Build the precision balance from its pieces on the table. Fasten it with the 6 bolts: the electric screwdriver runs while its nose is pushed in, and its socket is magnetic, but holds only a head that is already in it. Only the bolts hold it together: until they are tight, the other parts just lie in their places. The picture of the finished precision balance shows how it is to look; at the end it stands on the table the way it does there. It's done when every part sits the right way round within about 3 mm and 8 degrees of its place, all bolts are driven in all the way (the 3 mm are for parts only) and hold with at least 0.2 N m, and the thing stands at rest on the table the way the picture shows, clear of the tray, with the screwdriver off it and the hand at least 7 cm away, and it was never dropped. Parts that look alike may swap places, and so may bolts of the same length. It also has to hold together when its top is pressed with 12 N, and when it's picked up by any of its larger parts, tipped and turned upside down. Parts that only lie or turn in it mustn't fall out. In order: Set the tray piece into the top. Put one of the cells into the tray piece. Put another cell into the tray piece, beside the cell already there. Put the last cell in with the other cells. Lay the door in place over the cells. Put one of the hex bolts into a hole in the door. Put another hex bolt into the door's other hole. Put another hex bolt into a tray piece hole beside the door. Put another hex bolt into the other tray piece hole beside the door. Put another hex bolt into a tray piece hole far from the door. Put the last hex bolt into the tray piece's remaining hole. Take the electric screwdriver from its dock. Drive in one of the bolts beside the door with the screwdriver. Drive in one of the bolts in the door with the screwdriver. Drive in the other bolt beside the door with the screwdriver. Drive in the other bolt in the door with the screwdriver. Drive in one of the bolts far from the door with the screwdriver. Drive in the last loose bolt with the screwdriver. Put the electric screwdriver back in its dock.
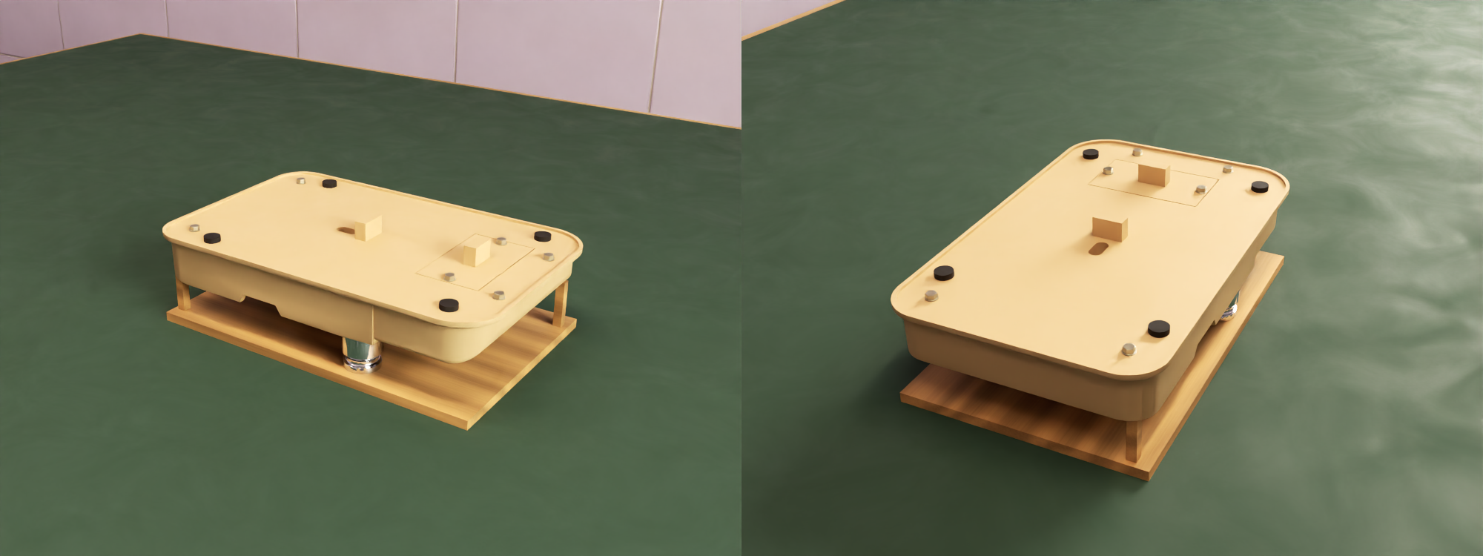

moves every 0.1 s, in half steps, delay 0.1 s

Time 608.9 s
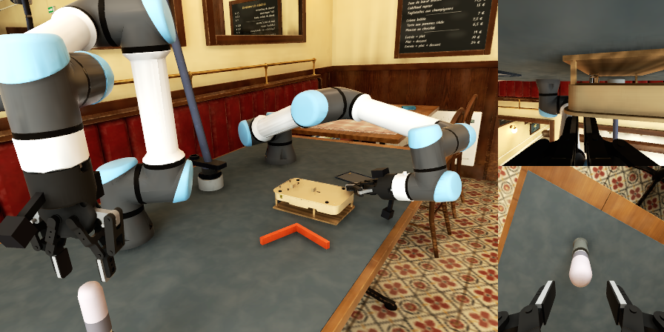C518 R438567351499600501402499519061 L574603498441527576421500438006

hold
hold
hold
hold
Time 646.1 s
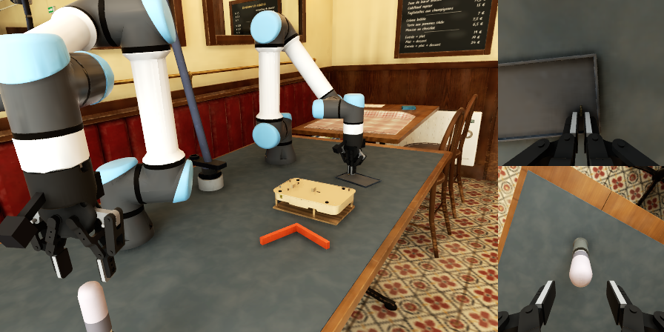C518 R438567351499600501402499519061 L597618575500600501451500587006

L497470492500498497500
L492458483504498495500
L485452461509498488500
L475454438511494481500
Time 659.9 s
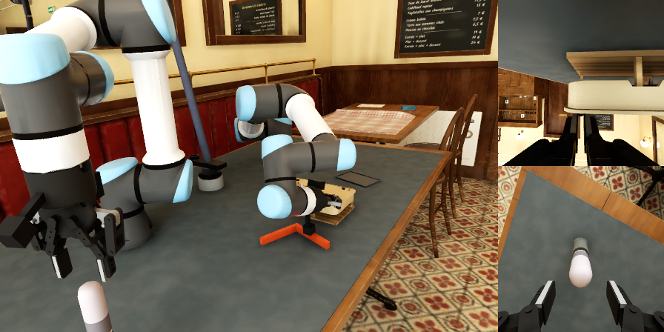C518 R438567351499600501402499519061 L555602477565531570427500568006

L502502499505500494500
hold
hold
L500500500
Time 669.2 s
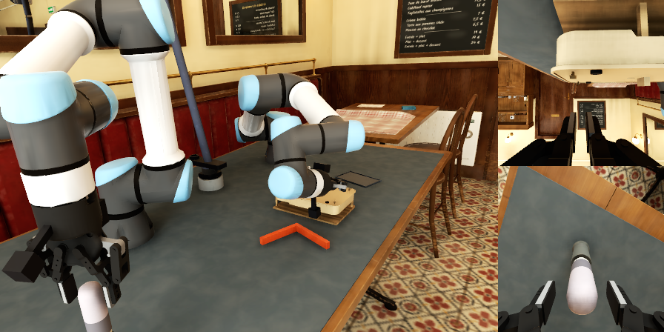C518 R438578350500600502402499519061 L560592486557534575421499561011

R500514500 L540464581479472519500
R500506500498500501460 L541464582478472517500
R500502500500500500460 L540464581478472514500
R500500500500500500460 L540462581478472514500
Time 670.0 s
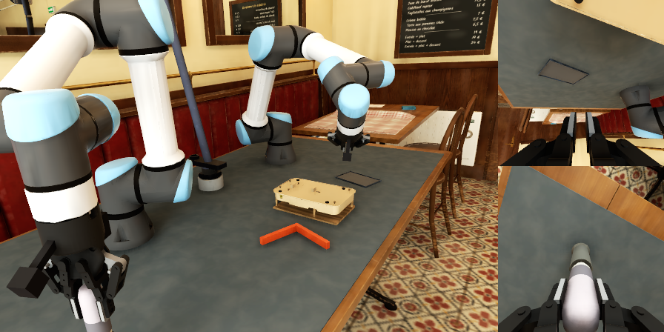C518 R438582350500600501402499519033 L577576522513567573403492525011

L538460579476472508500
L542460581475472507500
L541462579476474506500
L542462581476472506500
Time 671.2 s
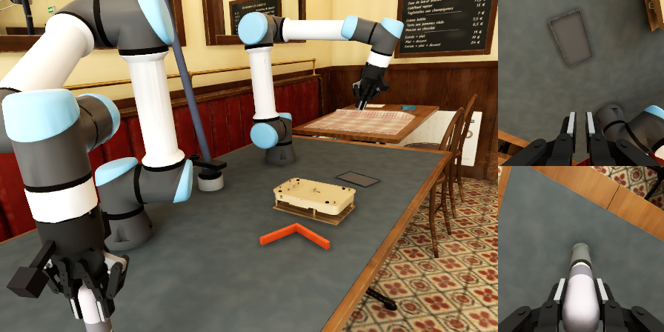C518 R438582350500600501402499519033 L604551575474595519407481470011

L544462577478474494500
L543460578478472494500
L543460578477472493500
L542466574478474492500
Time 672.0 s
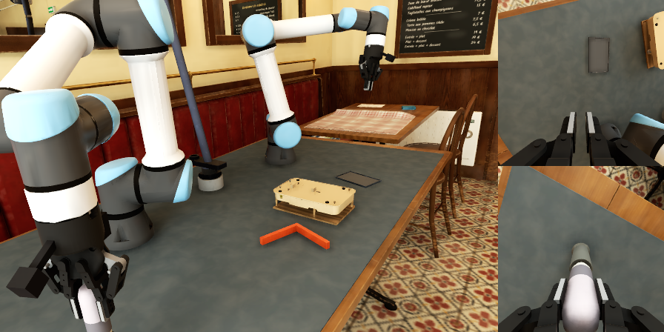C518 R438582350500600501402499519033 L620539605483597481420475445011

L500514500
hold
L500500500
hold
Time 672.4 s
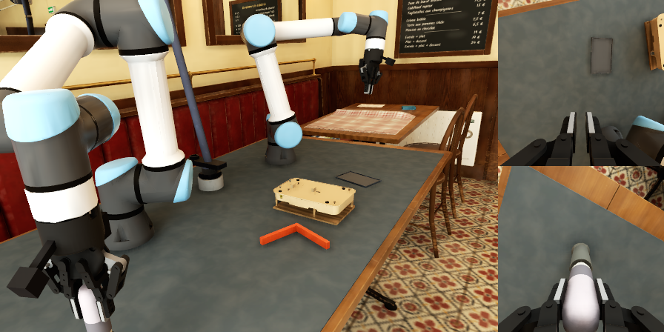C518 R438582350499600501402499519033 L621542606484597480420475445011

L500500500500498500500
hold
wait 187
R500494500
R500484500
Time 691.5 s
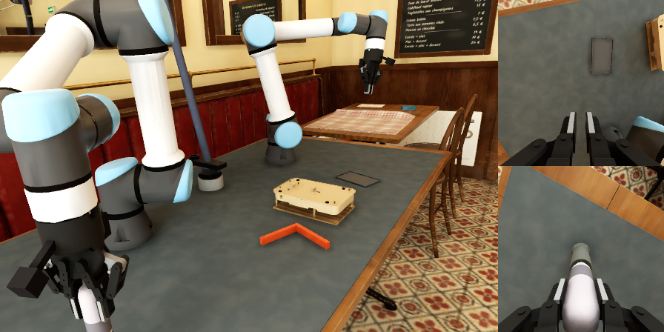C518 R438582350500600501402499519033 L621542606484597480421475444011

R500462500
R500440500
R500420500
R500408497
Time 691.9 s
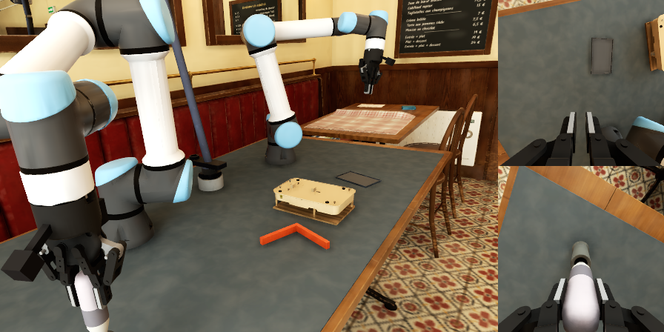C518 R438575350499600501402499519033 L621542606484597480421475444011

R503400500
R504404505
R514428527
R526458556
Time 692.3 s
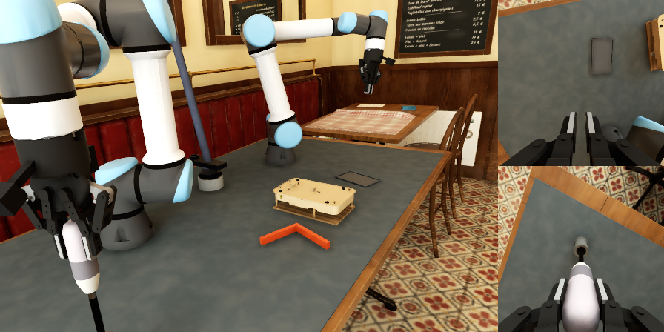C518 R439554350499600501402499519033 L621542606484597480421475444011

R536486576
R542502587
R545506591
R544506587
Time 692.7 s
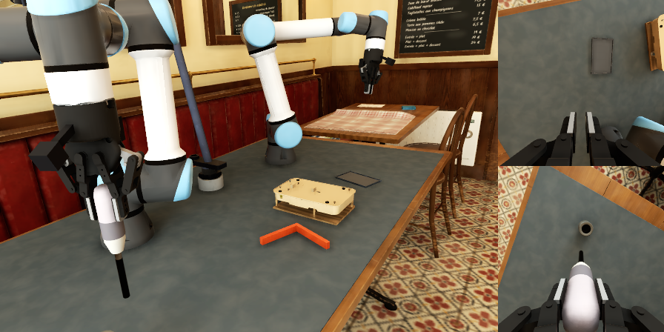C518 R446550365499600501402499519033 L621542606484597480421475444011

R546504586
R548504585
R546504586
R543504588
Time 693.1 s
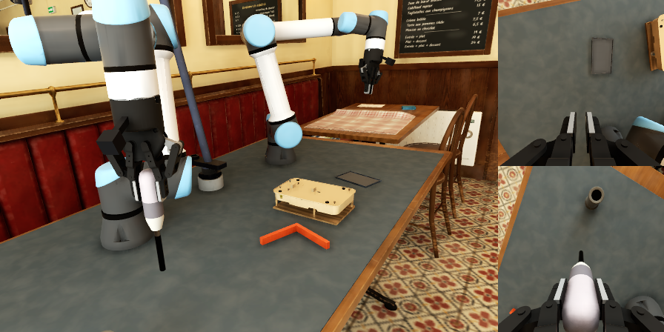C518 R456551385499600501402499519033 L621542606484597480421475444011

R543504588
R543504588
R544504590
R544504593
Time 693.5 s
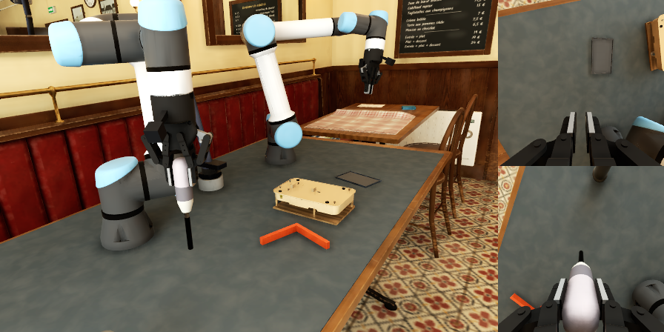C518 R466553404499600501402499519033 L621542606484597480421475444011

R543504591
R543502588
R543502585
R544504587
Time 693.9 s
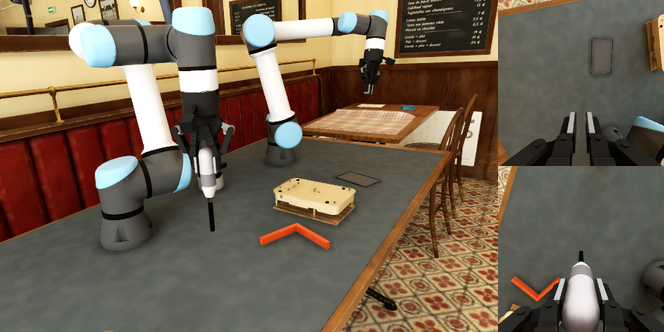C518 R475554424499600500402499519033 L621542606484597480421475444011

R543506585
R546506589
R546506589
R544504587
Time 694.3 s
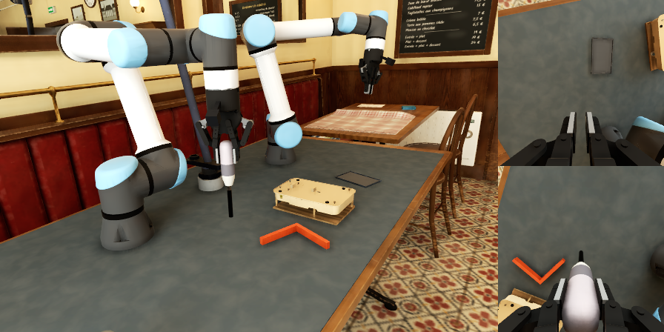C518 R485556443498600500402498519033 L621542606484597480421475444011

R544502587
R544504587
R543506588
R544508590
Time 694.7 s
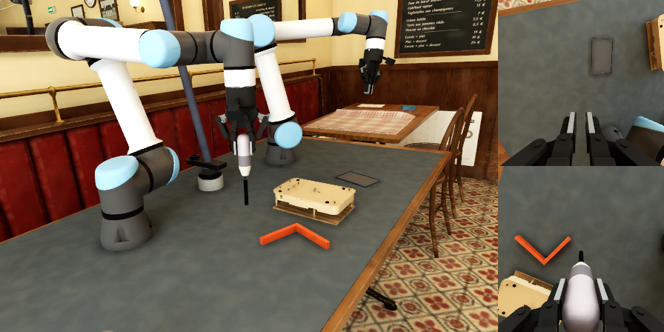C518 R494557462498600499402498519033 L621542606484597480421475444011

R544508587
R546508589
R544508590
R547506590
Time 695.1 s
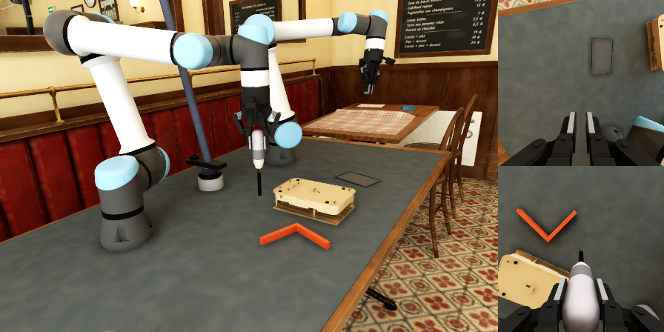C518 R504559482498600499402499519033 L621542606484597480421475444011

R549506589
R546506586
R543504578
R536502563
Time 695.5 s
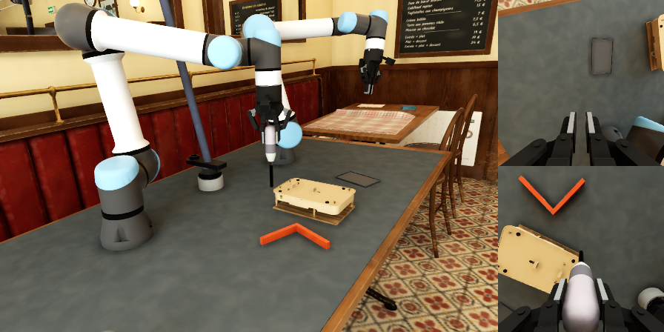C518 R513561501498600499402499519033 L621542606484597480421475444011

R525504546
R515506526
R509504511
hold
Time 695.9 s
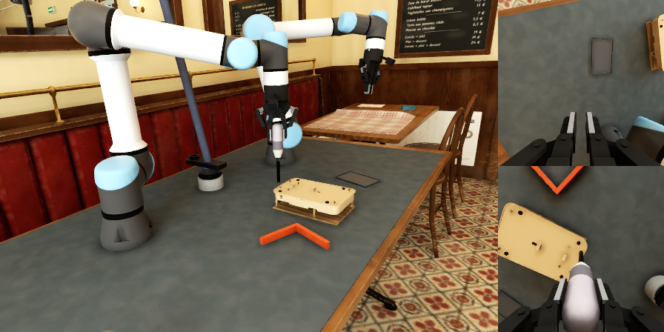C518 R519562512499600499402499519033 L621542606484597480421475444011

hold
hold
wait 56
R502504503
R503510508
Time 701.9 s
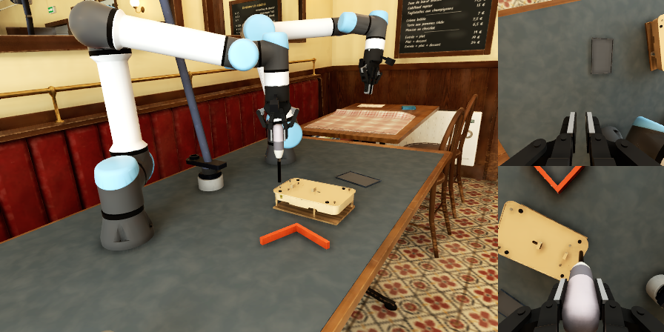C518 R519562512499600499402499519033 L621542606484597480421475444011

R502514506
R501514504
R500512503
R501506502
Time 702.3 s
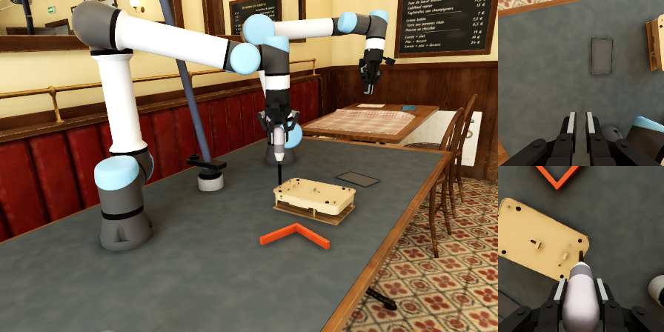C518 R520565513499600499402499519033 L621542606484597480421475444011

hold
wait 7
R500500500
R500504500
R500508500
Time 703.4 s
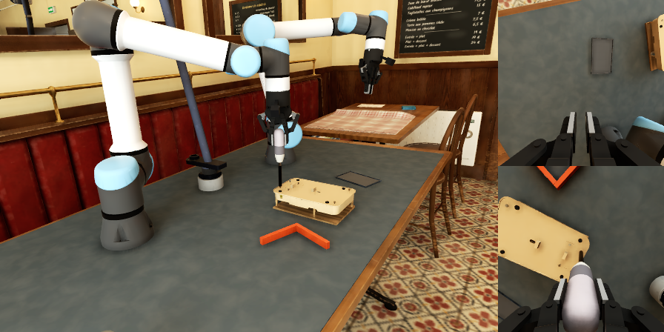C518 R520566514499600499402499519033 L621542606484597480421475444011

R500512500
hold
hold
R499506498
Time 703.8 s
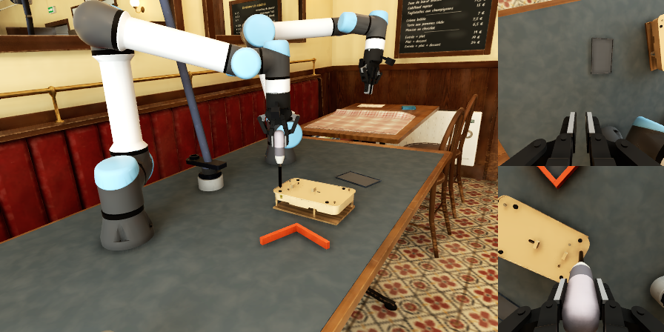C518 R520568514499600500402499519033 L621542606484597480421475444011

R499508498
R500508500
R500508500
R500510500
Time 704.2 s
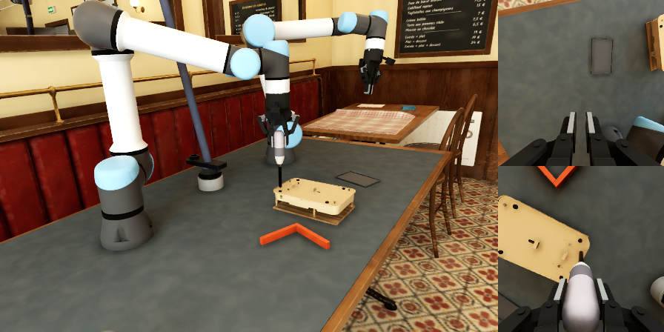C518 R520568514499600500402499519033 L621542606484597480421475444011

hold
hold
R499508498
R499510498
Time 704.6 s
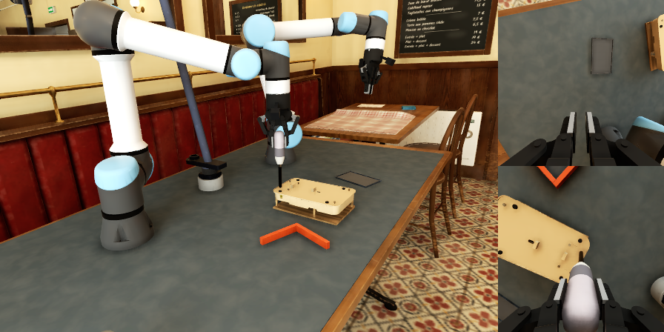C518 R520568514499600500402499519033 L621542606484597480421475444011

hold
hold
R500510500
hold
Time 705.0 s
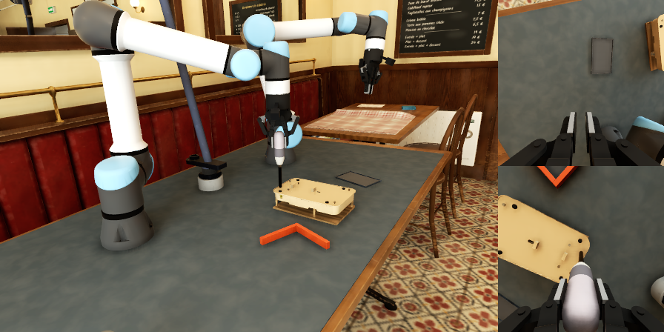C518 R520568514499600500402499519033 L621542606484597480421475444011

hold
hold
hold
hold
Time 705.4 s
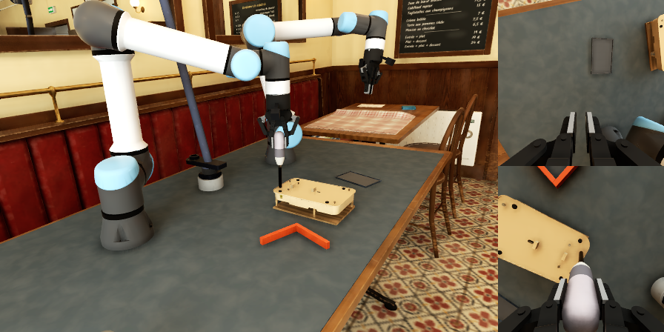C518 R520569514499600500402499519033 L621542606484597480421475444011

R500510500
hold
hold
hold
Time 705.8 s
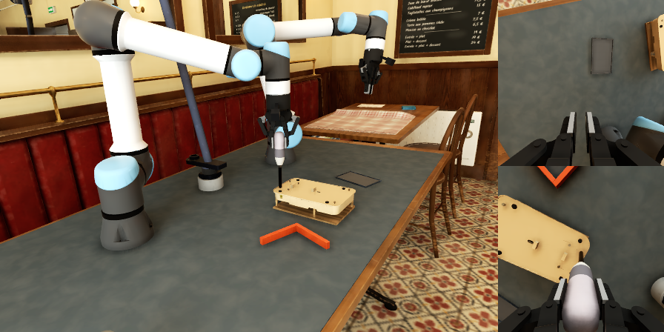C518 R520569514499600500402499519033 L621542606484597480421475444011

hold
R499510498
hold
hold
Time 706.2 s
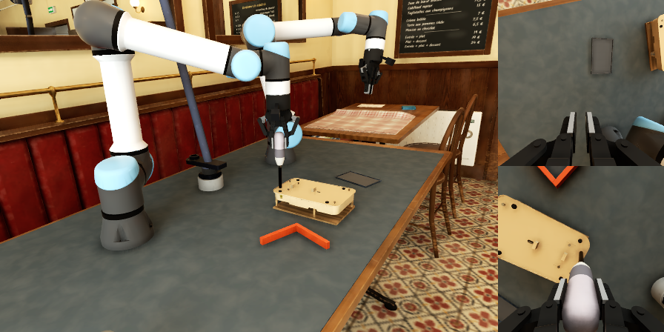C518 R520569514499600500402499519033 L621542606484597480421475444011

hold
hold
hold
hold
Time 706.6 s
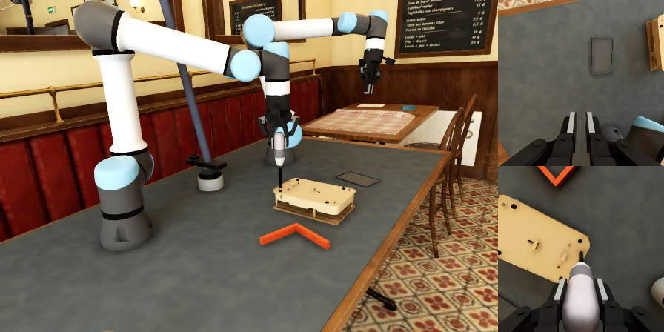C518 R520569514499600500402499519033 L621542606484597480421475444011

hold
hold
hold
hold
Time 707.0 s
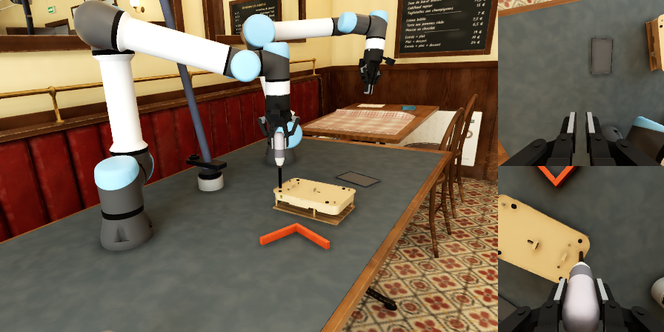C518 R520569514499600500402499519033 L621542606484597480421475444011

hold
hold
hold
hold
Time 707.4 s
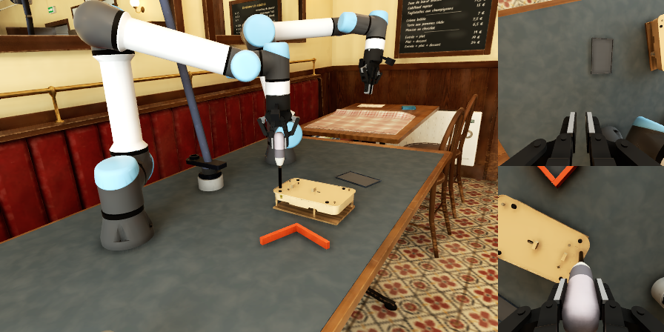C518 R520569514499600500402499519033 L621542606484597480421475444011

hold
hold
hold
hold
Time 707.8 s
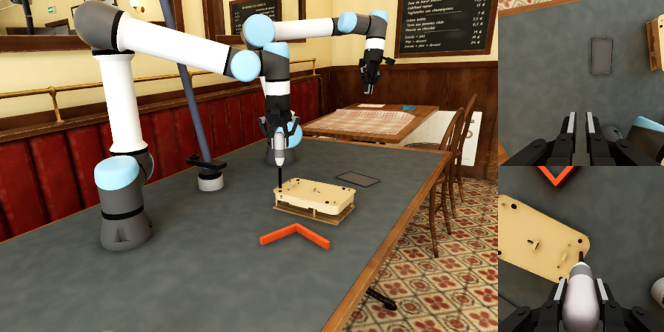C518 R520569514499600500402499519033 L621542606484597480421475444011

hold
hold
hold
hold
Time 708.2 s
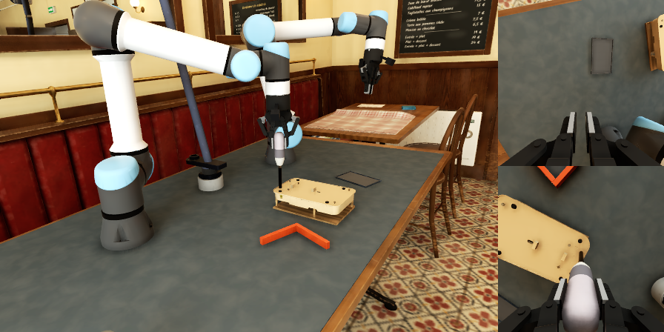C518 R520569514499600500402499519033 L621542606484597480421475444011

hold
hold
hold
hold
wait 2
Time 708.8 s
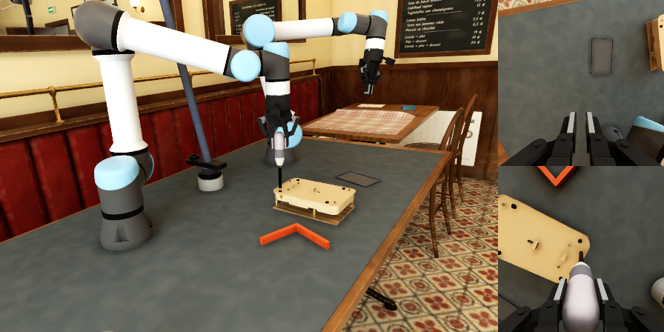C518 R520569514499600500402499519033 L621542606484597480421475444011

hold
hold
hold
hold
hold
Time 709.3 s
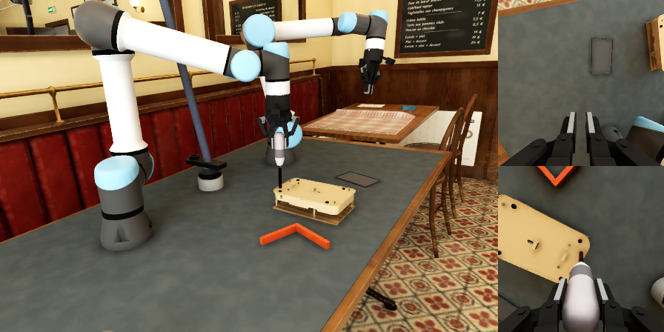C518 R520569514499600500402499519033 L621542606484597480421475444011

hold
hold
hold
hold
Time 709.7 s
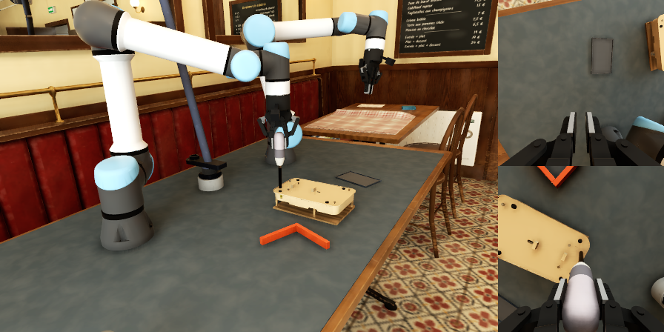C518 R520569514499600500402499519033 L621542606484597480421475444011

hold
hold
hold
hold
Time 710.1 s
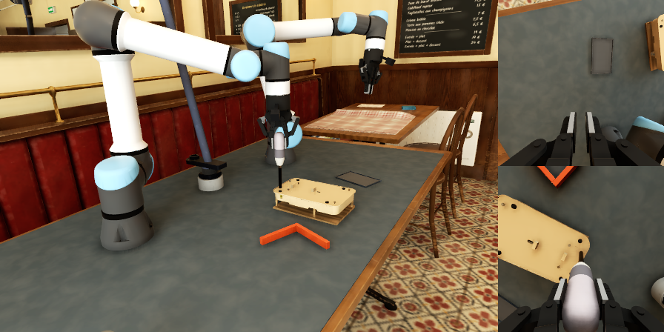C518 R520569514499600500402499519033 L621542606484597480421475444011

hold
hold
hold
hold
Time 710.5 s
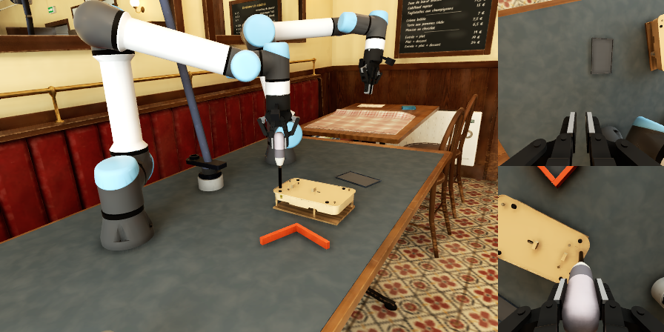C518 R520569514499600500402499519033 L621542606484597480421475444011

hold
hold
hold
hold
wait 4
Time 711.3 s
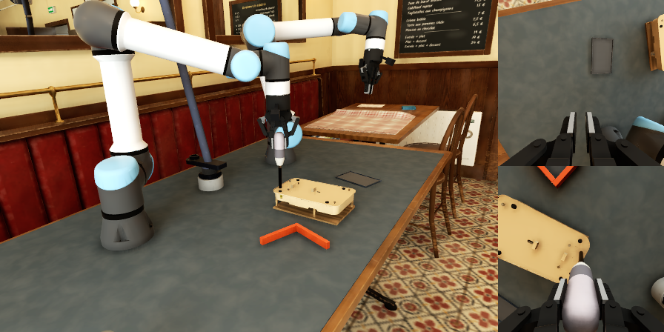C518 R520569514499600500402499519033 L621542606484597480421475444011

hold
hold
hold
hold
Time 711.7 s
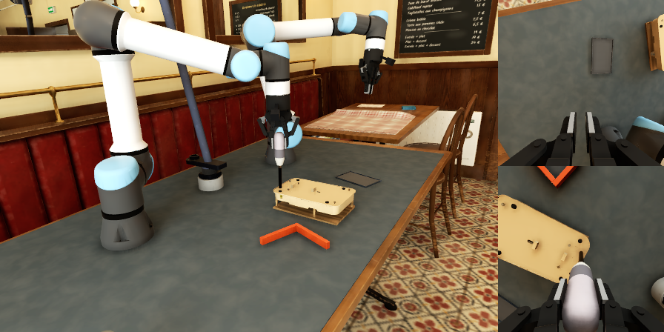C518 R520569514499600500402499519033 L621542606484597480421475444011

hold
hold
hold
hold
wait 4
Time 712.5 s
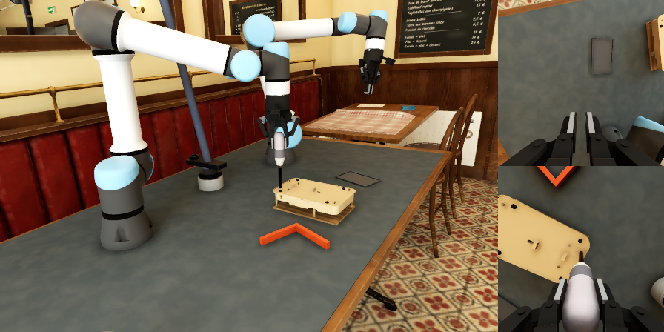C518 R520569514499600500402499519033 L621542606484597480421475444011

hold
hold
hold
hold
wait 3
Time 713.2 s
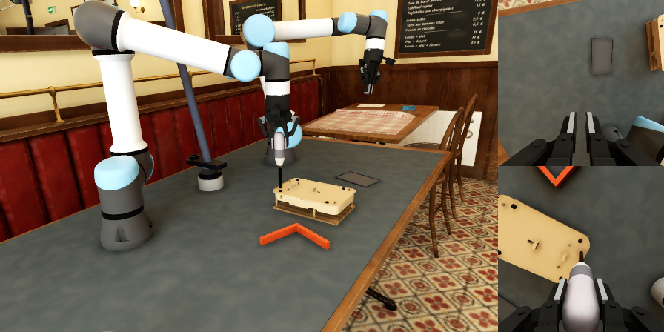C518 R520569514499600500402499519033 L621542606484597480421475444011

hold
hold
hold
hold
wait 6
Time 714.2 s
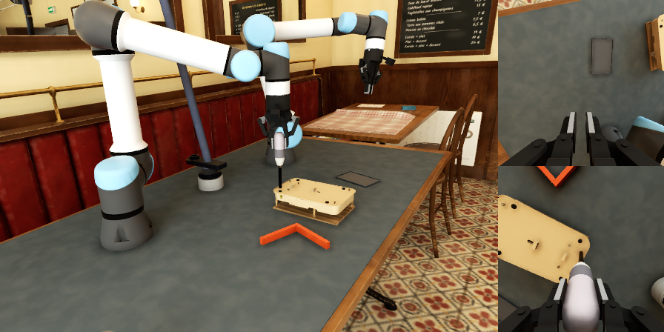C518 R520569514499600500402499519033 L621542606484597480421475444011

hold
hold
hold
hold
hold
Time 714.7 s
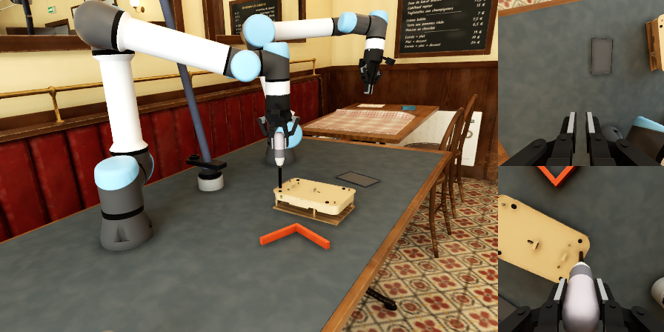C518 R520569514499600500402499519033 L621542606484597480421475444011

hold
hold
hold
hold
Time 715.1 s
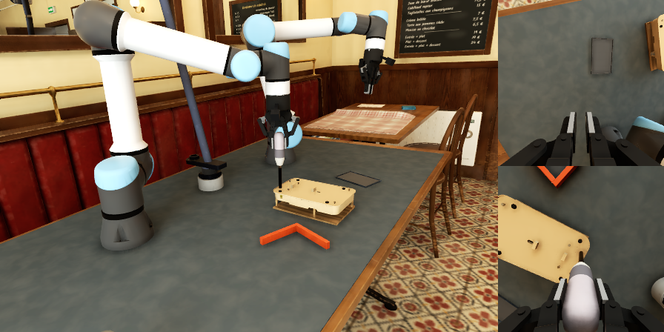C518 R520569514499600500402499519033 L621542606484597480421475444011

hold
hold
hold
hold
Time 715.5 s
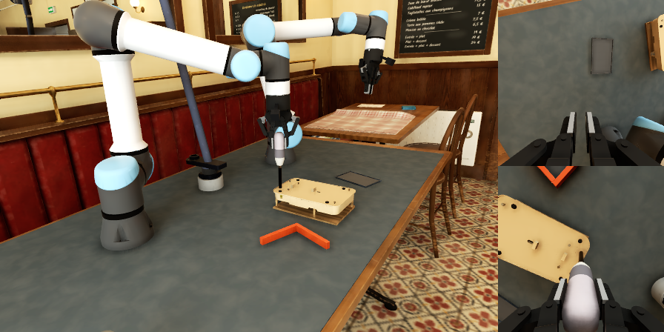C518 R520569514499600500402499519033 L621542606484597480421475444011

hold
hold
hold
hold
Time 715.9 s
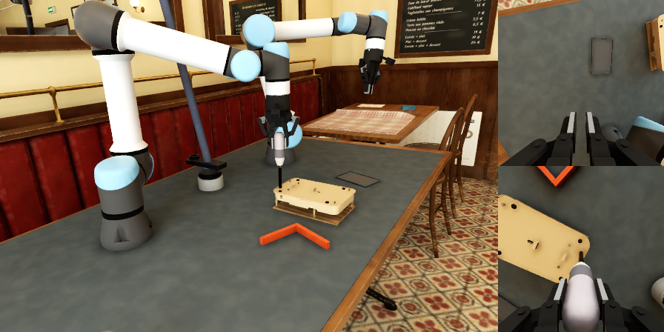C518 R520569514499600500402499519033 L621542606484597480421475444011

hold
hold
hold
hold
